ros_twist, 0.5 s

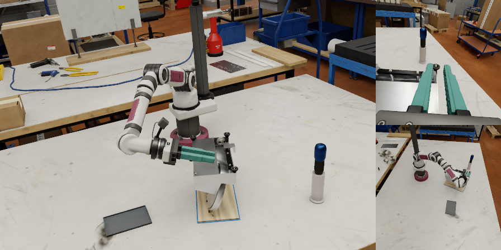R 514 -118 237, 42 87 -25, 91 -42 4, 19. Camera 1382 -471 818, -85 29 -45, 37 92 -10

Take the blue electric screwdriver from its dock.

twist: {linear: {x: 0.074, y: 0.201, z: 0.013}, angular: {x: -0.31, y: 0.07, z: 0.25}}
gripper: {position: 0.050}
